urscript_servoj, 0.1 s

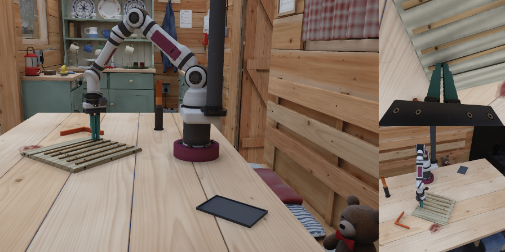R joints 22 43 101 -10 41 30, 385 -156 795, 0 0 -100, 90 44 0, 5. Camera 188 1221 1149, -13 -97 -22, -99 12 2
servoj([0.3865, 0.7556, 1.7628, -0.1807, 0.7226, 0.5306])
rq_move(240)

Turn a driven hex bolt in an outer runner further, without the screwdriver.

servoj([0.3865, 0.7556, 1.7627, -0.1810, 0.7227, 0.4045])
rq_move(255)
